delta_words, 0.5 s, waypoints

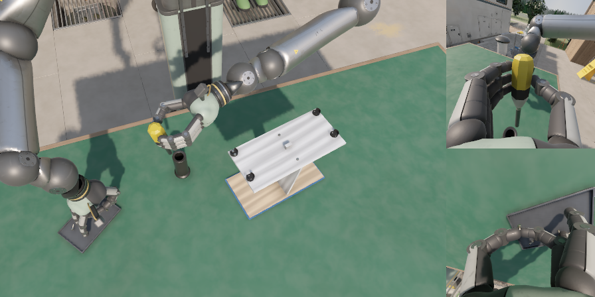R -307 839 279, 11 99 3, -76 11 -64, 0, tips 0 -8 129, 23 78 145, 0 5 131, -23 78 145. L -129 609 380, -80 14 -59, -60 -14 79, 27, tips 0 24 144, 23 -20 146, 0 -20 146, -23 -20 147. Base. Camera 1634, 2 87 49, 100 -2 0

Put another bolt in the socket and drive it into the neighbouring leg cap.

R right 45 up 30 away 16 tipnear 10 ccw 14 tipright 24t500503497i500500500m500493496r500500500 L up 1 close 15t500475490i500514495m500513496r500514496
